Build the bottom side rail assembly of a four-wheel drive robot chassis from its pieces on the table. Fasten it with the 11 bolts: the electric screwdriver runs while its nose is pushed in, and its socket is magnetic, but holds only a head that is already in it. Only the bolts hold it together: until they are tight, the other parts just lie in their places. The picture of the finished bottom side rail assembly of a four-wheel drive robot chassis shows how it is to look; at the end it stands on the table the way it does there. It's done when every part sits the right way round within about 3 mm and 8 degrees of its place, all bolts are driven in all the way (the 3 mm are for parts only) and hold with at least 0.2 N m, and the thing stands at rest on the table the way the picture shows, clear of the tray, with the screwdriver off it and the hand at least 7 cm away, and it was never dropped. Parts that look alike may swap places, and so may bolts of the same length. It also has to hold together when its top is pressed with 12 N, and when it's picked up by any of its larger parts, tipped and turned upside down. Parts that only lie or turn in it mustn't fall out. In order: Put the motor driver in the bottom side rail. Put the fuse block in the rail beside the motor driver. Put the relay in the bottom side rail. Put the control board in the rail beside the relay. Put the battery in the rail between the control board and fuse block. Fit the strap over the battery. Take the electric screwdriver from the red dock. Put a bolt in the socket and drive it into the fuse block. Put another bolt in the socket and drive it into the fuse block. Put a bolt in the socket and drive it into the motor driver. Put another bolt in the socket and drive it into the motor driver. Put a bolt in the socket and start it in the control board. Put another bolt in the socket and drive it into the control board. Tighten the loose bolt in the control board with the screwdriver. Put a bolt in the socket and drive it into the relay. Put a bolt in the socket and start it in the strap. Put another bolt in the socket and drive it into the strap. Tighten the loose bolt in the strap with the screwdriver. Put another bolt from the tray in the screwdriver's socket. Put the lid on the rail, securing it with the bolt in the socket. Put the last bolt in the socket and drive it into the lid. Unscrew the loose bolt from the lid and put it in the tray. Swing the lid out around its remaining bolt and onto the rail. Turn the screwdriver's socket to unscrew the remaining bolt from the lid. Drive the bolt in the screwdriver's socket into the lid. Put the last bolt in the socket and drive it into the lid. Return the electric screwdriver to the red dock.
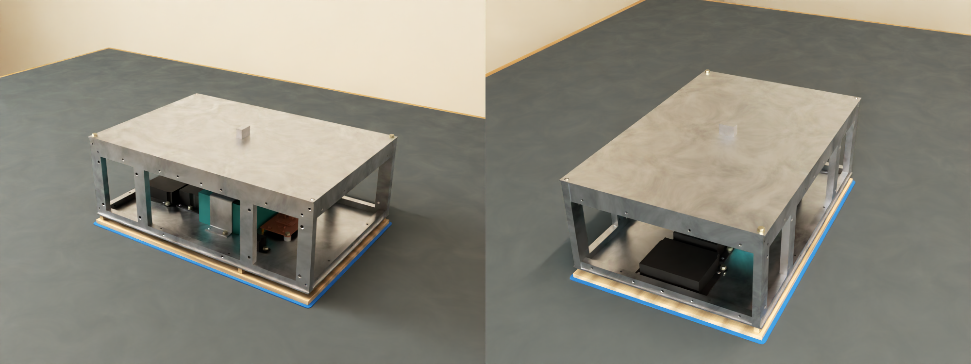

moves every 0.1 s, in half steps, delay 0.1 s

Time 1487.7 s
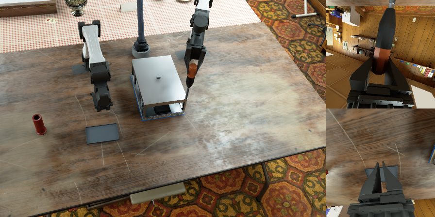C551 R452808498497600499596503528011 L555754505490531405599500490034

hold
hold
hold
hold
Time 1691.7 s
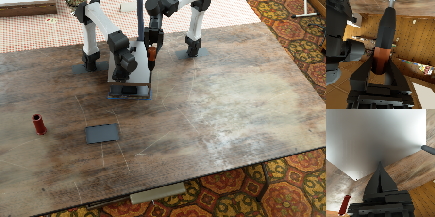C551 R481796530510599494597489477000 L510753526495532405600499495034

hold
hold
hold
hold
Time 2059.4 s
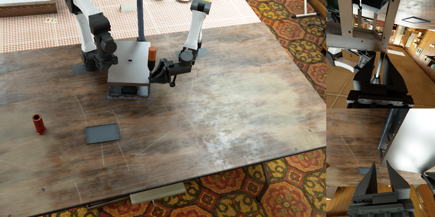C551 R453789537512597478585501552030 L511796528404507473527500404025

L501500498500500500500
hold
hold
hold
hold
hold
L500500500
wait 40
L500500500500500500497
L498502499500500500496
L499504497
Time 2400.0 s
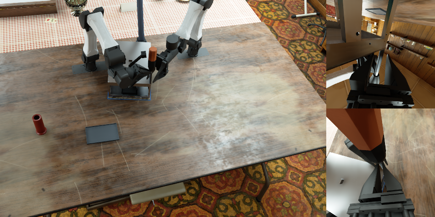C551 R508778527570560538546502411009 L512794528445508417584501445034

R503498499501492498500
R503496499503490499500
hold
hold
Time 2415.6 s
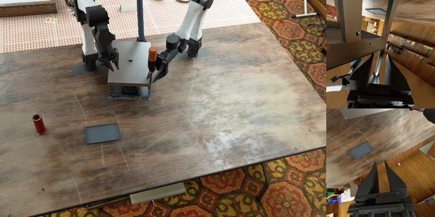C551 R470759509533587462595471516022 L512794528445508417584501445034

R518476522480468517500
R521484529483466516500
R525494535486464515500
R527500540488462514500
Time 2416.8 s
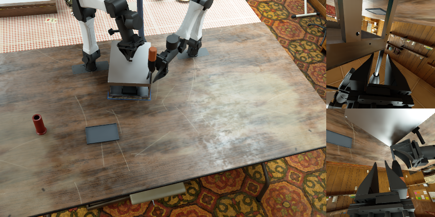C551 R485763532535589471560503580022 L512794528445508417584501445034

R511544562504460515500
R511548564504460513500
R506550564504460513500
R503552564506460514500
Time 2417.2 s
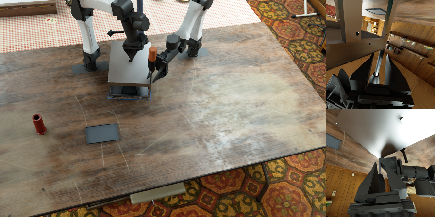C551 R487772544532593481537506593022 L512794528445508417584501445034

R497554563506462514500
R491556563506462514500
R486554558507466513500
R486548551507470513500
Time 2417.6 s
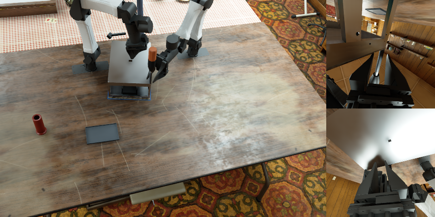C551 R487781554527596491515505599022 L512794528445508417584501445034

R487536538504478509500
R489526526504484506500
hold
R497506505
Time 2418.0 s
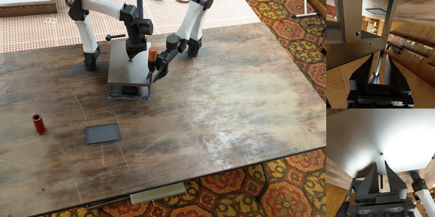C551 R484789562521598498499502600022 L512794528445508417584501445034

hold
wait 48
R502506505
R503510508
R502514510
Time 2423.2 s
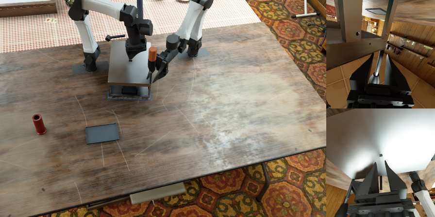C551 R484790562521598499499502600022 L512794528445508417584501445034

R503514508
R502516505
R502516501
R500516500
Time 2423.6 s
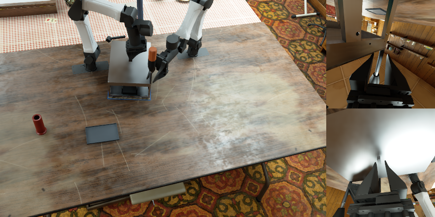C551 R484792564521598499498501600022 L512794528445508417584501445034

R500514500
hold
hold
R500502500500500500478
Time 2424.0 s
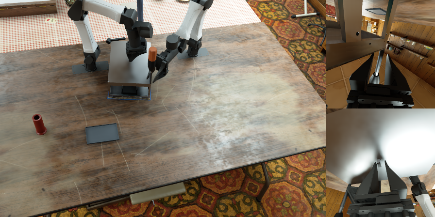C551 R484795564521598499498501600022 L512794528445508417584501445034

hold
R499500502501500498500
hold
hold
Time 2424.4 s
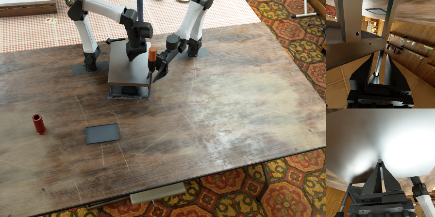C551 R484795563521598498498503600007 L512794528445508417584501445034

hold
hold
hold
hold
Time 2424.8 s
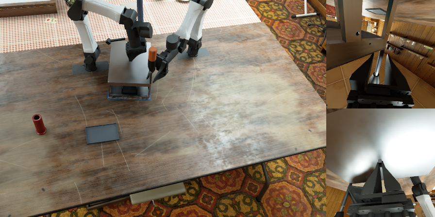C551 R484795563521598497498503600007 L512794528445508417584501445034

hold
hold
hold
hold
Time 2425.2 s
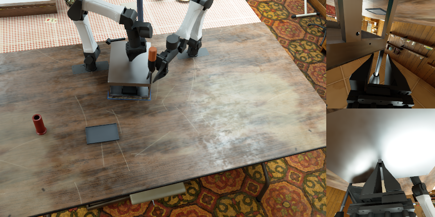C551 R484795563521598497498503600007 L512794528445508417584501445034

hold
hold
hold
hold
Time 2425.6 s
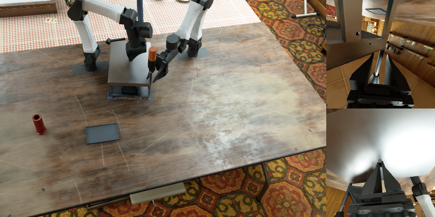C551 R484795563521598497498503600007 L512794528445508417584501445034

hold
hold
hold
hold
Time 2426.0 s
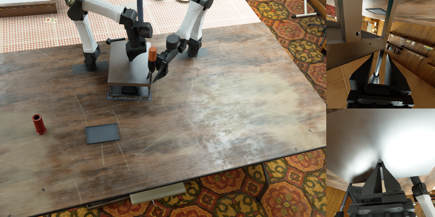C551 R484795563521598497498503600007 L512794528445508417584501445034

hold
hold
hold
hold
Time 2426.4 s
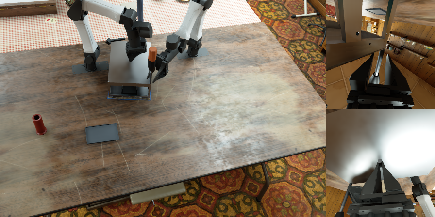C551 R484795563521598497498503600007 L512794528445508417584501445034

hold
hold
hold
hold
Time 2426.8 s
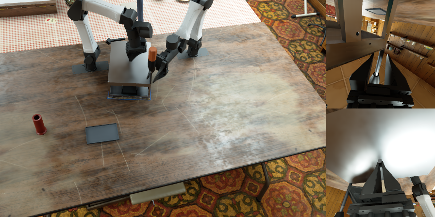C551 R484795563521598497498503600007 L512794528445508417584501445034

hold
hold
hold
hold
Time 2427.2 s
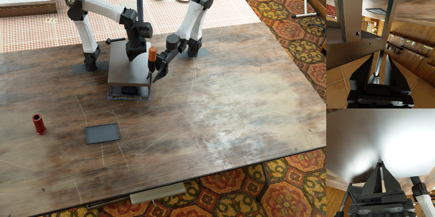C551 R484795563521598497498503600007 L512794528445508417584501445034

hold
hold
hold
hold
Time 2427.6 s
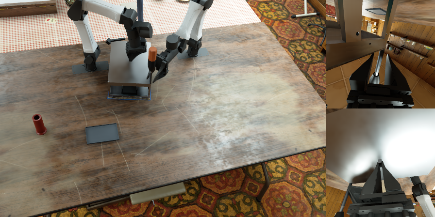C551 R484795563521598497498503600007 L512794528445508417584501445034

hold
hold
hold
hold
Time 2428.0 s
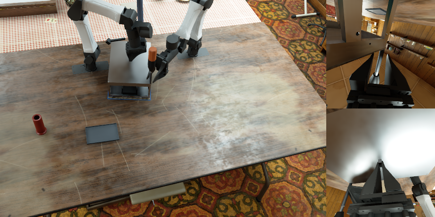C551 R484795563521598497498503600007 L512794528445508417584501445034

hold
hold
hold
hold
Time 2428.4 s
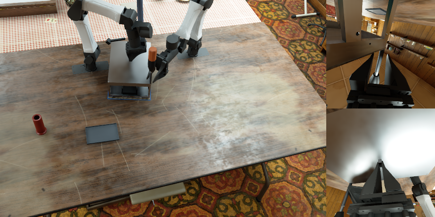C551 R484795563521598498498503600007 L512794528445508417584501445034

hold
hold
hold
hold
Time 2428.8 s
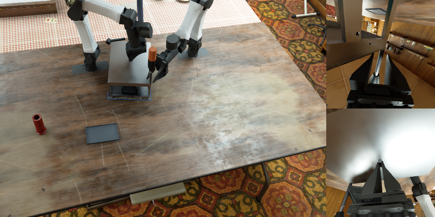C551 R484795563521598498498503600007 L512794528445508417584501445034

hold
R500500504
R503498504503500499500
hold
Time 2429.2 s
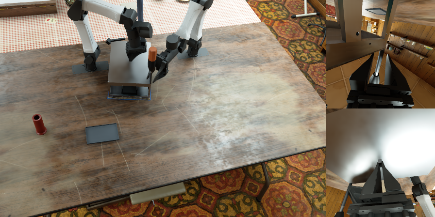C551 R484795563521598498498503600007 L512794528445508417584501445034

R505496503
R507496504502500496500
R507494504
R508494502501500494500
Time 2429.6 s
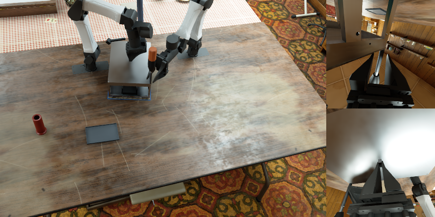C551 R484795563521598498498503600007 L512794528445508417584501445034

hold
hold
hold
hold
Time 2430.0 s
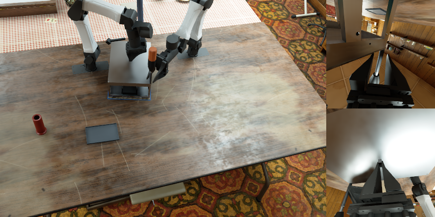C551 R484795563521598498498503600007 L512794528445508417584501445034

hold
hold
hold
hold
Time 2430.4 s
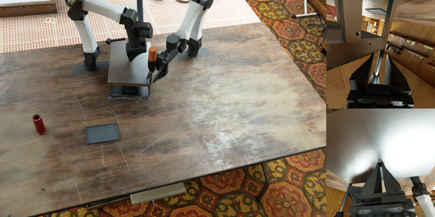C551 R484795563521598498498503600007 L512794528445508417584501445034

hold
hold
hold
hold
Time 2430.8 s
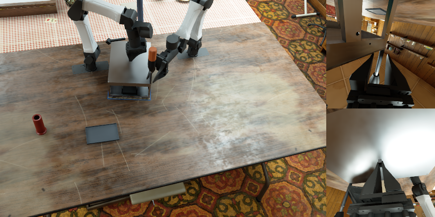C551 R484795563521598498498503600007 L512794528445508417584501445034

hold
hold
hold
hold
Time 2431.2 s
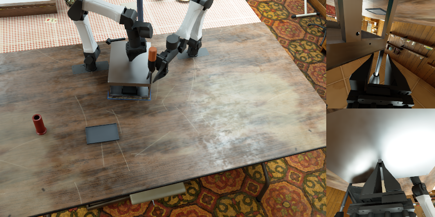C551 R484795563521598498498503600007 L512794528445508417584501445034

hold
hold
hold
hold
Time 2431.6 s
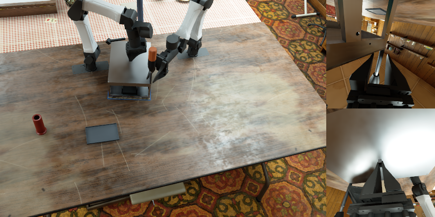C551 R484795563521598498498503600007 L512794528445508417584501445034

hold
hold
hold
hold
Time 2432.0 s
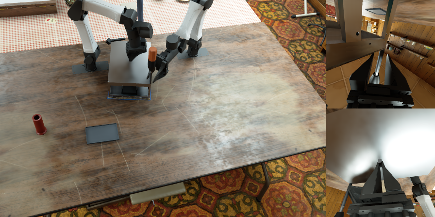C551 R484795563521598498498503600007 L512794528445508417584501445034

hold
hold
hold
hold
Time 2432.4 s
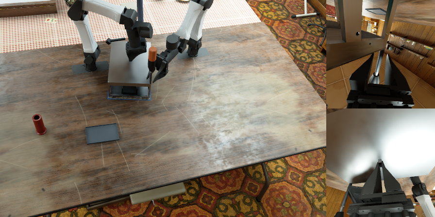C551 R484795563521598498498503600007 L512794528445508417584501445034

hold
hold
hold
hold
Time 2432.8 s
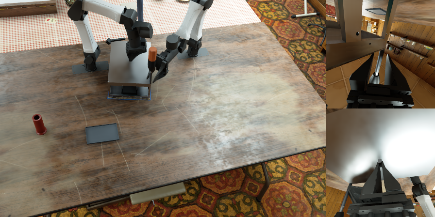C551 R484795563521598498498503600007 L512794528445508417584501445034

hold
hold
hold
hold
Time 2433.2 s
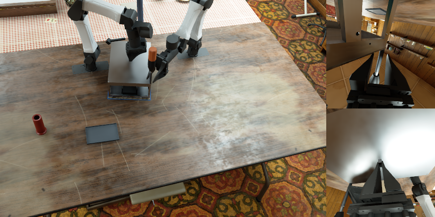C551 R484795563521598498498503600007 L512794528445508417584501445034

hold
hold
hold
hold
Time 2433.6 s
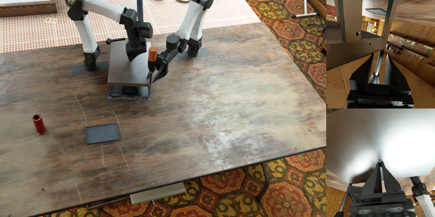C551 R484795563521598498498503600007 L512794528445508417584501445034

hold
hold
R507496504
R505498503502500496500
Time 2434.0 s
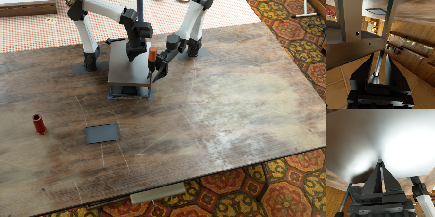C551 R484795563521598498498503600007 L512794528445508417584501445034

R504500504
R503500504503500499500
R500500504
R500502504
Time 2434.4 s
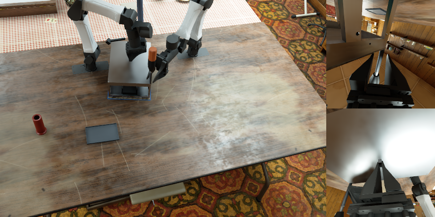C551 R484795563521598498498503600007 L512794528445508417584501445034

hold
hold
hold
hold
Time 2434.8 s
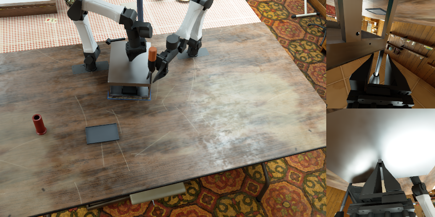C551 R484795563522598498498503600007 L512794528445508417584501445034

hold
hold
hold
hold
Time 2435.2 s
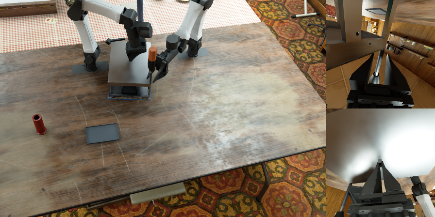C551 R484795563522598498498503600007 L512794528445508417584501445034

hold
hold
hold
hold
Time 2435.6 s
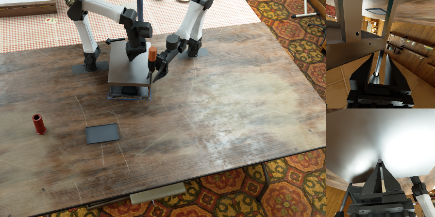C551 R484795563522598498498503600007 L512794528445508417584501445034

hold
hold
hold
hold
